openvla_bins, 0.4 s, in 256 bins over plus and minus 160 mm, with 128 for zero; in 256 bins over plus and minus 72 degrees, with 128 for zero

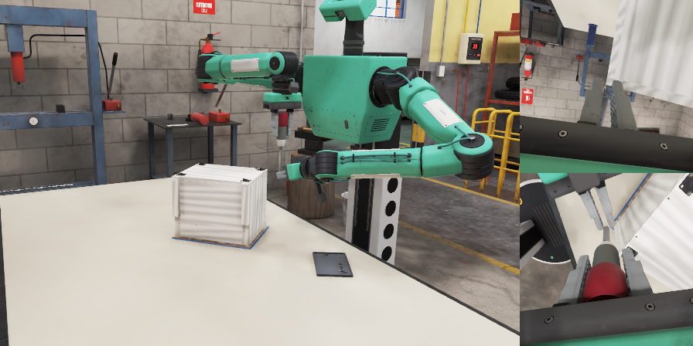R 67 -128 1477, -2 97 24, -88 9 -46, 36. L 72 6 1499, -56 13 82, -81 12 -58, 10. Base. Camera 559, 2 -97 -24

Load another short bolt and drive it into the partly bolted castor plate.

124 119 125 127 129 128 62 135 132 119 126 128 128 24 128 128 128
